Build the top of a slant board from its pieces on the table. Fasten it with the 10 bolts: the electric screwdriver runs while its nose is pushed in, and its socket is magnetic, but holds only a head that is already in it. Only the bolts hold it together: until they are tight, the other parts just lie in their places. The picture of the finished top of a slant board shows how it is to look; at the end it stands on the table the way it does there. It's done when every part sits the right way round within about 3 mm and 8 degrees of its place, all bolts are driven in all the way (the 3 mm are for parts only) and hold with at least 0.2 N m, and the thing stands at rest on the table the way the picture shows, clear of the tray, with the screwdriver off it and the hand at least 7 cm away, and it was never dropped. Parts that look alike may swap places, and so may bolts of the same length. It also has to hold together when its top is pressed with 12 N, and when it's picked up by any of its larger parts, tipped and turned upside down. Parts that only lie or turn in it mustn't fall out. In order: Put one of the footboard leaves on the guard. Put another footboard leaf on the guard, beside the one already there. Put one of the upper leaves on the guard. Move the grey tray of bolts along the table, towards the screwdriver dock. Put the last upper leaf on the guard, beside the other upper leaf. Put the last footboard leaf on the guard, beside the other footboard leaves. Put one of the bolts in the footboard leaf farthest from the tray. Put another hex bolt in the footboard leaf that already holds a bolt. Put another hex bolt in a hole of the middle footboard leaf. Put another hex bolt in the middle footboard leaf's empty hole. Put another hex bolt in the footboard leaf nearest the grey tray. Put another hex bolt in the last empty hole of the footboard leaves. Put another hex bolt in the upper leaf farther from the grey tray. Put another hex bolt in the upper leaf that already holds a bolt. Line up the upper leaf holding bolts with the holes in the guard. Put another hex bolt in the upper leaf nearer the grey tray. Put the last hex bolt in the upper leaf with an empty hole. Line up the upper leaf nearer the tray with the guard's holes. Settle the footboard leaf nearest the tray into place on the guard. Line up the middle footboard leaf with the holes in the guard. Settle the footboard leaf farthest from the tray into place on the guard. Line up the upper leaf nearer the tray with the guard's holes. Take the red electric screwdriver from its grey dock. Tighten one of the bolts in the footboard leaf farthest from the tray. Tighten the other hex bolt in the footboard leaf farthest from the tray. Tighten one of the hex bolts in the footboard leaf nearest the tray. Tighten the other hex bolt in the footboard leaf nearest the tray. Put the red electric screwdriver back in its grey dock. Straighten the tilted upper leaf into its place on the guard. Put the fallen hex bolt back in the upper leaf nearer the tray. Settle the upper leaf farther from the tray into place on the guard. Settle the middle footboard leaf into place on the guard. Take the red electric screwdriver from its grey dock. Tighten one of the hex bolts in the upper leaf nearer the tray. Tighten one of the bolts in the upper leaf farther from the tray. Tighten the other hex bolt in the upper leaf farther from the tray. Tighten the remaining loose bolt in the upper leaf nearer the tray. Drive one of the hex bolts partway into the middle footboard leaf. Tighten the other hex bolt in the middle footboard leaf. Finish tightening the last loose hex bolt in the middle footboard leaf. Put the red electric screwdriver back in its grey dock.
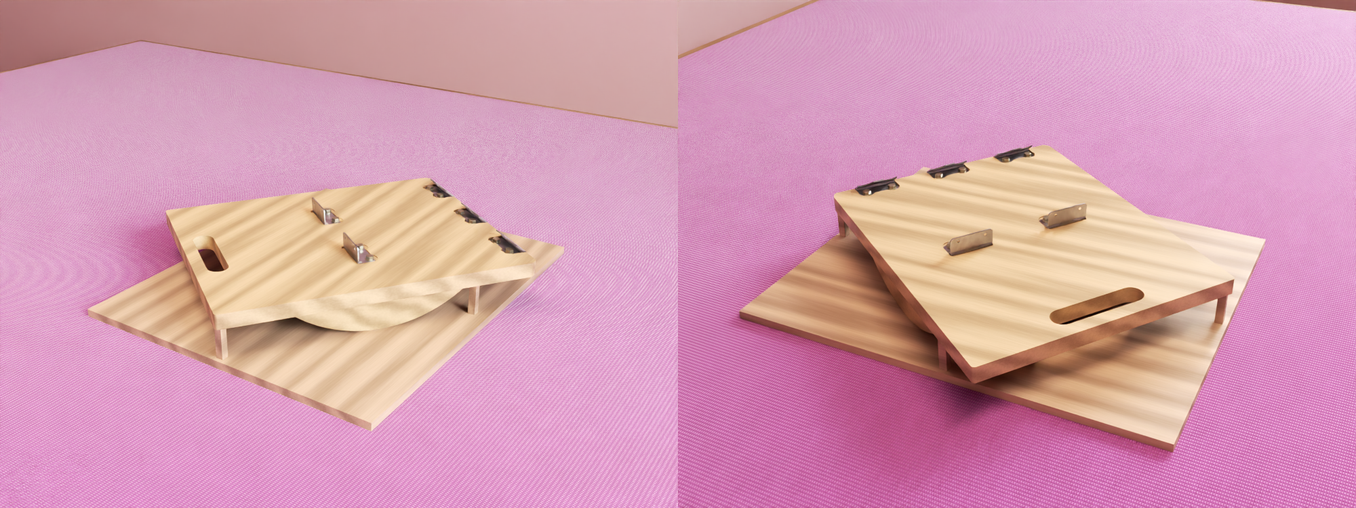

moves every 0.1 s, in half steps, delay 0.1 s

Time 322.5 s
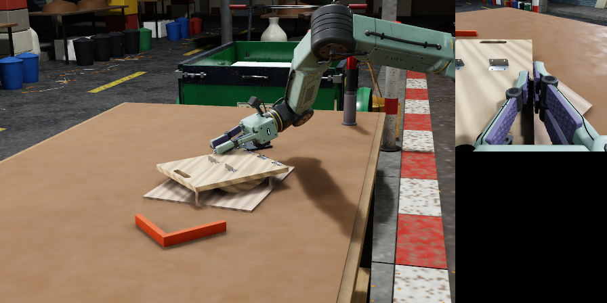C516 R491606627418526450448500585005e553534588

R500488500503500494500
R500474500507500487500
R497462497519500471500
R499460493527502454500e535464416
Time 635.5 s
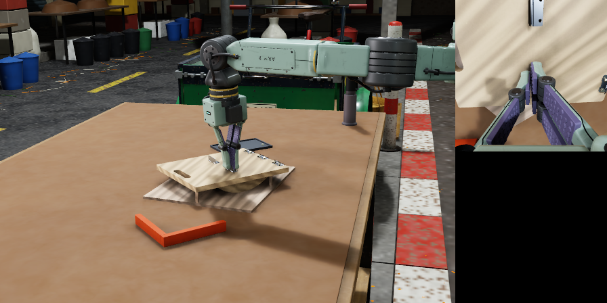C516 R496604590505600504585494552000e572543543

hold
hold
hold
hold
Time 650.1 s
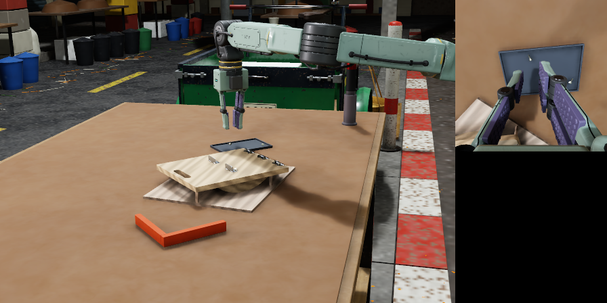C516 R498604677500600499593500537022e549542602

R500530500
R500512500
hold
R500500500
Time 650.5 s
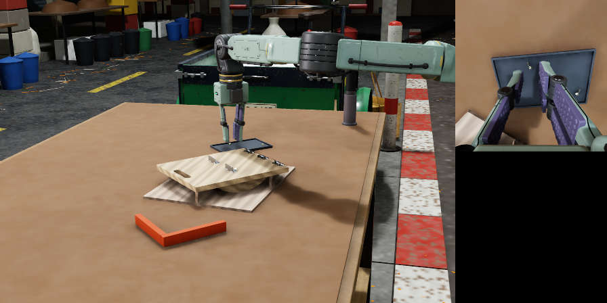C516 R498612677500600500593500537022e549546602

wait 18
R500500500500500500490
R499506501500498500500
R496512501500496500500
R496516501500496500500
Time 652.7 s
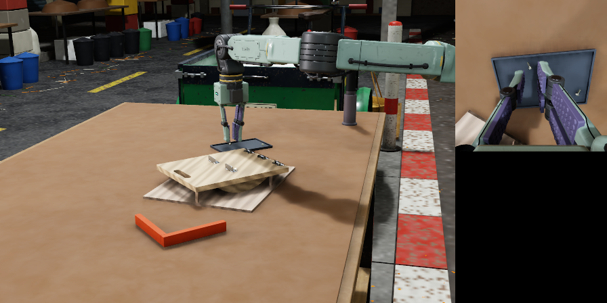C516 R498612677500600500593500537013e549546602

R497514500
R500512500
R500510500
hold
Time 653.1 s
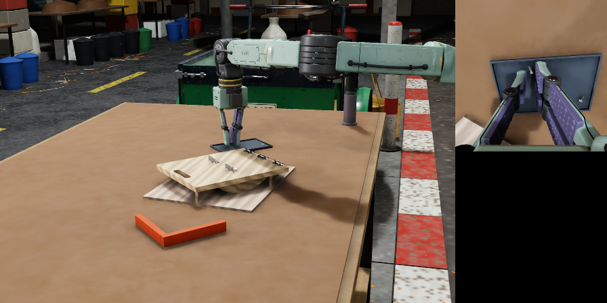C516 R498615677500600500592500539012e549548603

hold
R500502500500500500494
hold
hold
hold
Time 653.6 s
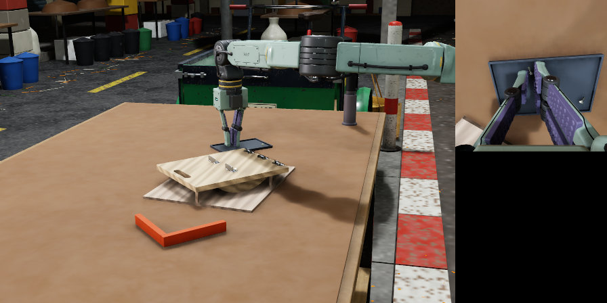C516 R498615677500600500592500539007e549548603

hold
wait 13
R499494499
R499474496
R499450490500498500500
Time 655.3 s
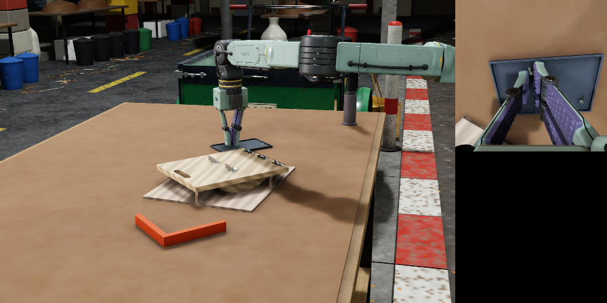C516 R498615677500600500592500539006e549548603

R499430482500490500500
R496428470500480500500
R492450455500462500500
R492476440500446500500
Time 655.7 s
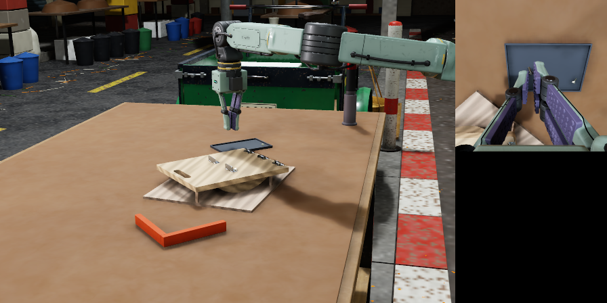C516 R497601672499600500587501548006e550541599

R494496436499438499500
R495500435499436499500
R494502436500434500500e508500448
R492500438500436500500
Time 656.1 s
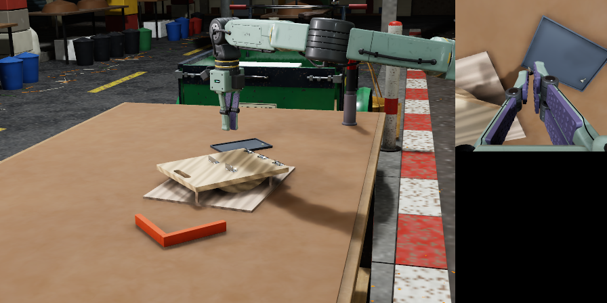C516 R496600659500600499558501582006e551538589

R491500436501436499500
R488498436500436500500
R488498436499436499500
R489500438499436499500
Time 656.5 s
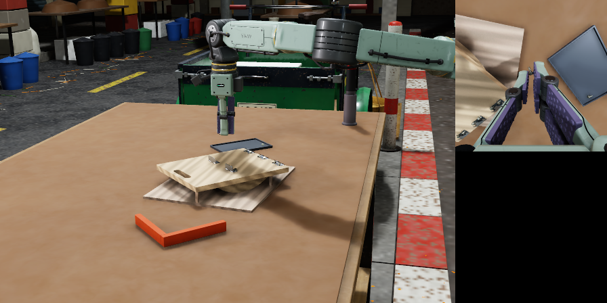C516 R493599645499600500515500599006e553537579

R489502438500436500500
R488502436500436500500
R488502439500440500500
R488508448500448500500
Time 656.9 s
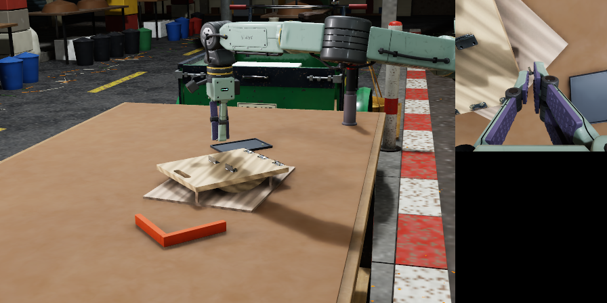C516 R491600632500600500468500595006e556536571

R492518466500466500500
R497524483500484500500
R500516494499494499500
hold
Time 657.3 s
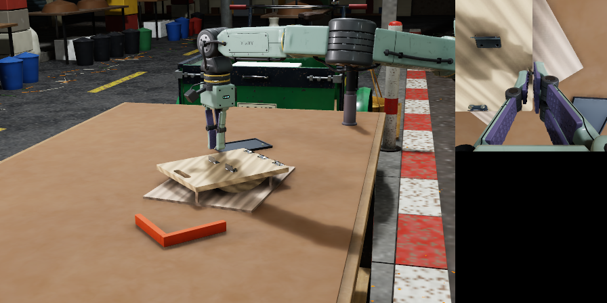C516 R490603626500600500448500586006e558537566

hold
hold
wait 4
R500500500501500501500
hold
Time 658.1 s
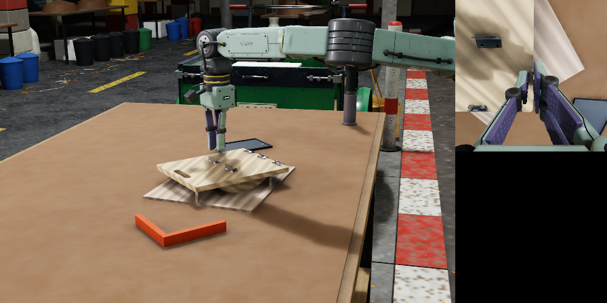C516 R490603626500600500448501586006e558537567

hold
hold
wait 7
R500500500500504500500
R500502500500510500500
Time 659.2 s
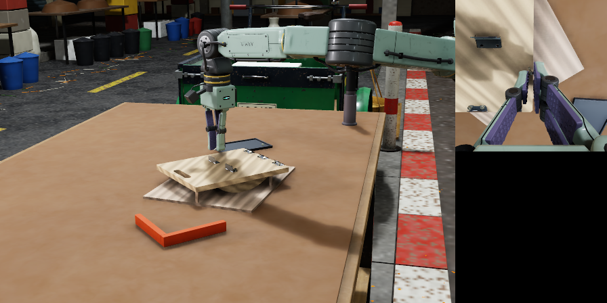C516 R490603626500600500448500586006e558537566

R501502499500516500500
R501502499500520500500
R501504499500522500500
R501506499500520500500
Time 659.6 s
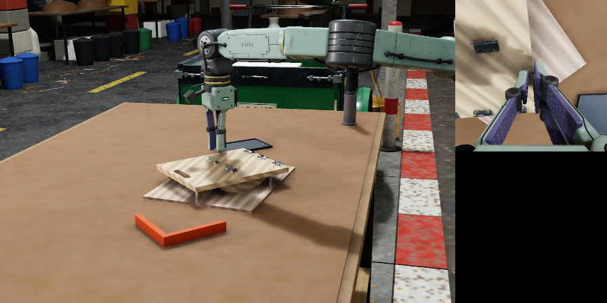C516 R490604625500600500459500591006e558537566

R499506499500520500500
R499504499500520500500
R500504500500518500500
R501504499500510500500
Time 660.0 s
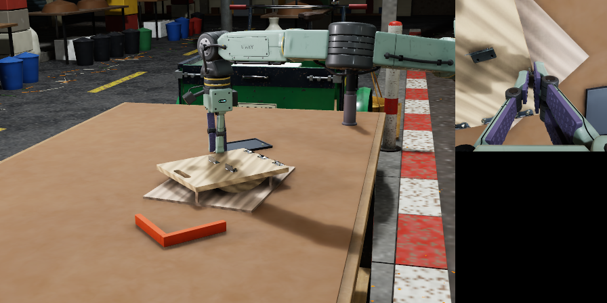C516 R490605625500600500473500596006e558538566

R500504497500504500500
hold
R500500500500500500513
hold
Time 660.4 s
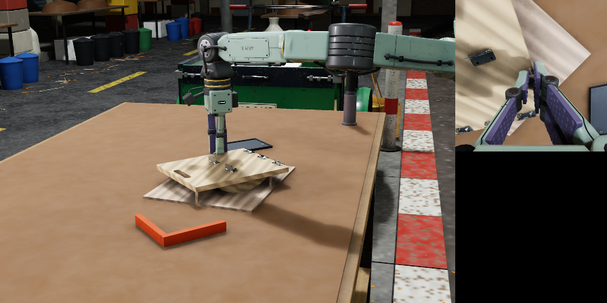C516 R490606625500600500476500597006e558539565

hold
hold
hold
hold
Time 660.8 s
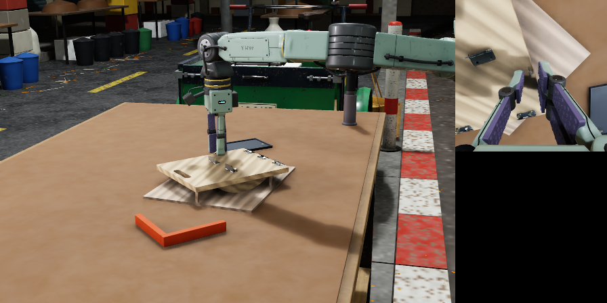C516 R490605625500600500476500597019e558539566

R497500500499498501500
R494500500497490506500
R494498500497484508500
R494498500497480511500
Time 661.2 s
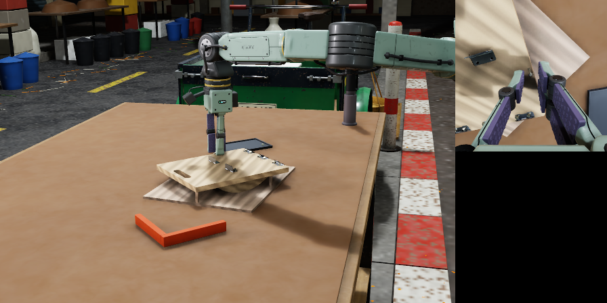C516 R489605625497600499472501596019e558538566

R494498500497480511500
R493498498496480510500
R494498497496480510500
R496496499494482511500
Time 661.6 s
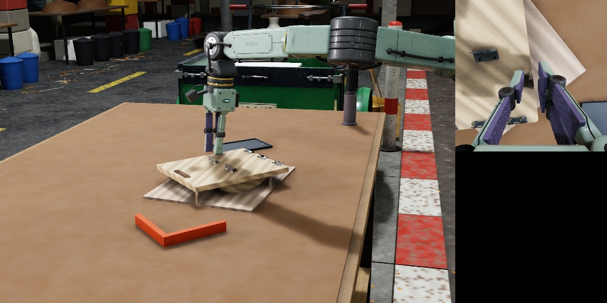C516 R488605625490599495458500591019e559536565

R497496497493484513500
R500496500488488520500
R504498501480494534500
R507500504470498552500
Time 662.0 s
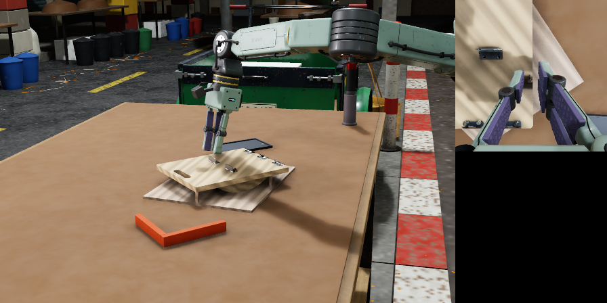C516 R488604624478597486449500586019e559532565

R510504504461500563500e500474523
R511506506458500569500e485502537
R510508507455500572500
R506506506457500570500
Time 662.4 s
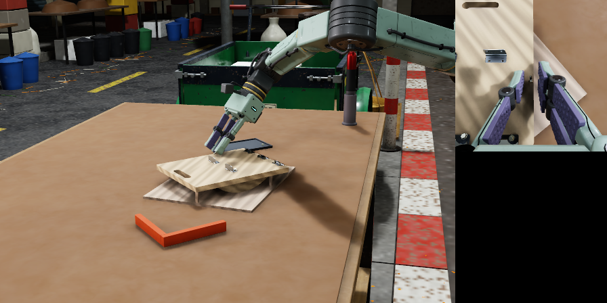C516 R490605625439570463448500586019e559527569

R506508506461500563500
R504508504473500546500
R504506504481500529500e484518552
R501502501491500514500
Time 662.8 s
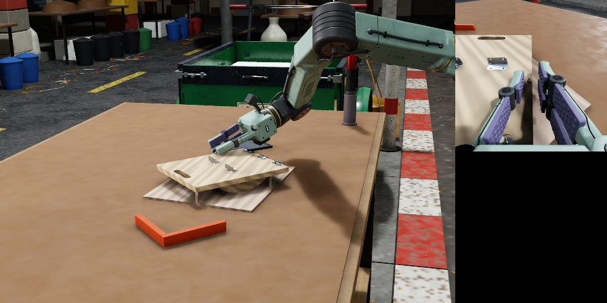C516 R491606626418530451449500586019e553532585

hold
hold
hold
hold
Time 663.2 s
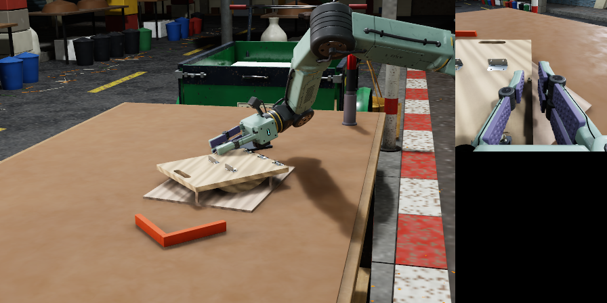C516 R491607627417526450449500586019e552533588

hold
hold
hold
hold
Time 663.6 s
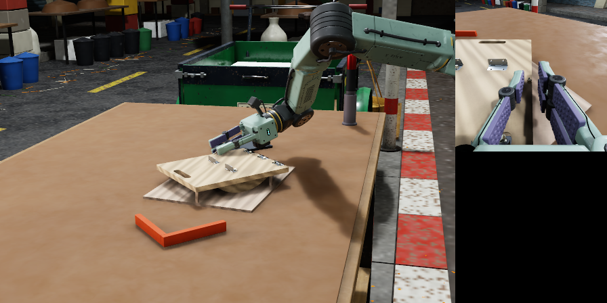C516 R491607627417526450449500586019e552533588

hold
hold
hold
hold
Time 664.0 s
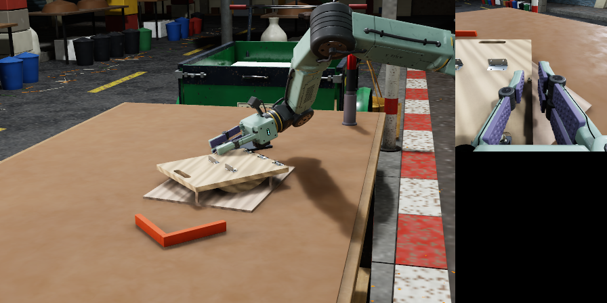C516 R491607627417526450449500586019e552533588

hold
hold
hold
hold
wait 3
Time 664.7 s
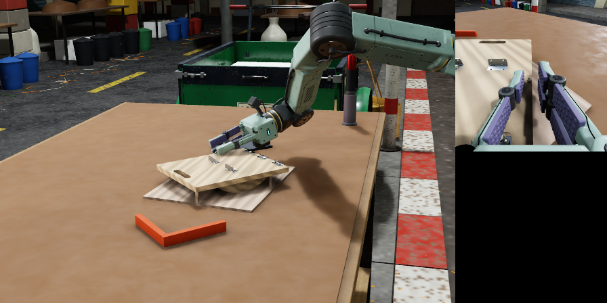C516 R491607627417526450449500586019e552533588

hold
hold
hold
hold
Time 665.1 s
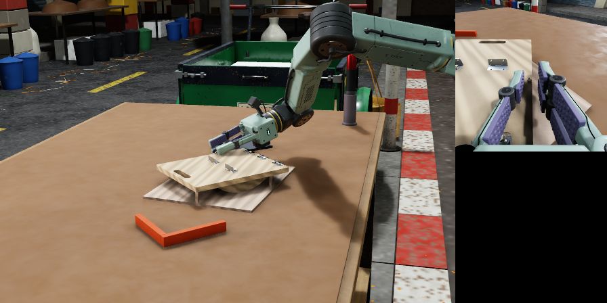C516 R491607627417526450449500586019e552533588

hold
hold
hold
hold
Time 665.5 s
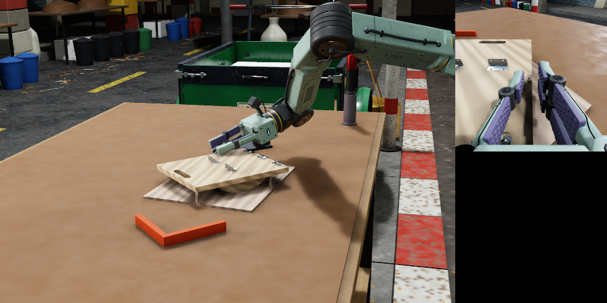C516 R491607627417526450449500586019e552533588

hold
hold
hold
hold
